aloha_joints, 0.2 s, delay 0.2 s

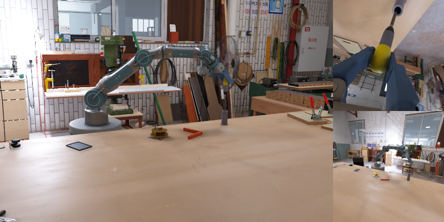R joints -61 45 46 25 53 -41, 361 777 283, 0 68 -73, -100 -5 -4, 33. Torso joints 5. Base. Camera 2053 -430 534, -89 41 -22, 42 91 1
[-1.070, 0.778, 0.803, 0.431, 0.923, -0.715, 0.37, 0.005, 0.000, 0.000, 0.000]

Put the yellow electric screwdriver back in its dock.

[-1.079, 0.791, 0.827, 0.426, 0.876, -0.711, 0.00, 0.005, 0.000, 0.000, 0.000]
